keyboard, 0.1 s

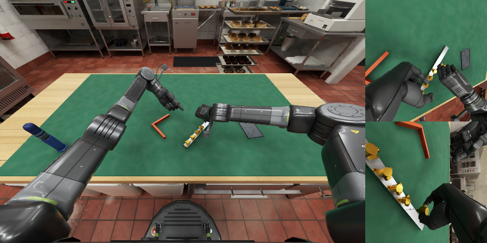R 129 522 467, 36 84 40, -81 7 58, 11, tips 16 29 124, 15 64 125, 6 45 63, -10 43 56, -21 42 51. L -8 427 462, 73 26 -64, -14 -85 -51, 14, tips 15 -26 125, 15 -67 125, 6 -43 74, -10 -40 66, -22 -39 59. Base. Head 0 46. Camera 593, 0 76 65, 100 0 0

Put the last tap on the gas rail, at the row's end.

R> d1 f7 w1 e1 x11 L> x1
